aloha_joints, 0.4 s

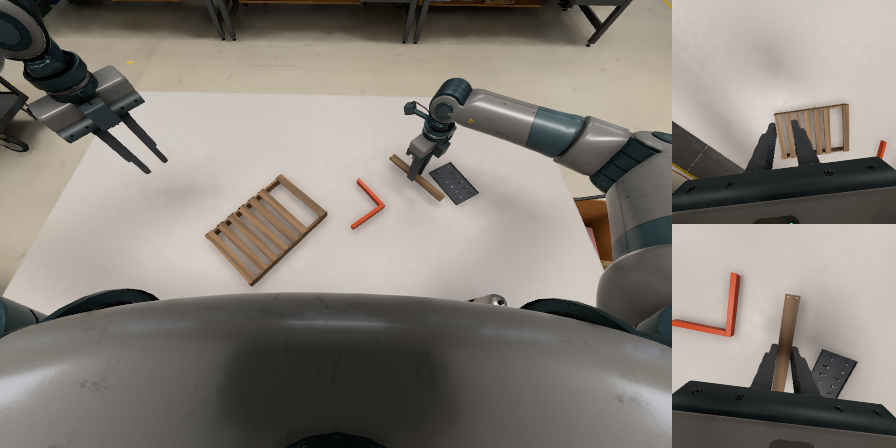R joints 64 42 -81 101 -111 85 16, 585 -235 80, 0 0 -100, 67 -75 0, 24. L joints 74 74 -65 128 -88 100 -79, 443 400 293, 0 0 -100, 75 -66 0, 28. Torso joints 765. Base. Camera 116 2 708, 42 1 -91, 2 -100 0
[1.294, 1.297, -1.142, 2.231, -1.529, 1.742, -1.371, 0.22, 1.121, 0.738, -1.409, 1.767, -1.929, 1.490, 0.288, 0.19, 0.765, 0.000, 0.000, 0.000]

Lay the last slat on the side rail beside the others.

[1.294, 1.299, -1.141, 2.231, -1.529, 1.740, -1.372, 0.22, 1.118, 0.549, -1.428, 1.802, -1.972, 1.556, 0.465, 0.17, 0.765, 0.000, 0.000, 0.000]
